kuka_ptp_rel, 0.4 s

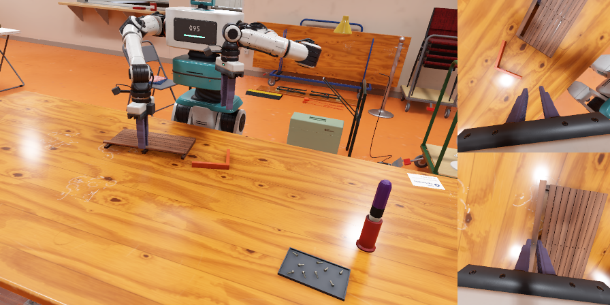R joints 94 -11 -132 39 -52 68 120, 575 7 41, 0 0 -100, -98 -19 0, 15. L joints 80 60 -70 123 -88 102 22, 375 250 179, 0 0 -100, -64 -77 0, 30. Torso joints 331. Base. Camera 1512 652 570, -85 -28 -44, -35 93 7

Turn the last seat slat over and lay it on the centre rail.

R: PTP_REL {A1 -0.15, A2 1.60, A3 2.29, A4 3.31, A5 -3.42, A6 -0.81, A7 2.32}
R: GRIP(0.5)
L: PTP_REL {A1 0.11, A2 0.02, A3 0.09, A4 0.01, A5 0.15, A6 0.11, A7 0.01}
SET_torso({t1 -1.1})
